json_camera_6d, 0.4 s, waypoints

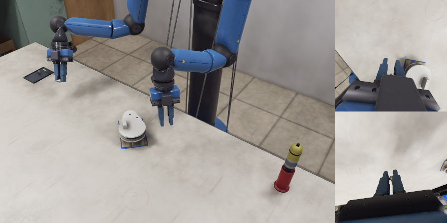R -451 -137 1298, -2 99 12, 98 4 -18, 13. L -5 34 1069, 5 90 43, -98 13 -15, 22. Base. Camera 818, 0 -76 -65
{"right": {"position": [-0.451, -0.137, 1.298], "rotation": [0.183, -0.120, 0.976, 0.983, 0.038, -0.180], "gripper": 0.013}, "left": {"position": [-0.005, 0.034, 1.069], "rotation": [0.194, 0.410, -0.891, -0.980, 0.129, -0.154], "gripper": 0.022}, "base": [0.000, 0.000, 0.000]}

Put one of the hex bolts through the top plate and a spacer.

{"right": {"position": [-0.388, -0.115, 1.264], "rotation": [0.547, -0.050, 0.835, 0.827, -0.120, -0.549], "gripper": 0.000}, "left": {"position": [-0.005, 0.034, 1.069], "rotation": [0.193, 0.409, -0.892, -0.980, 0.128, -0.153], "gripper": 0.022}, "base": [0.000, 0.000, 0.000]}
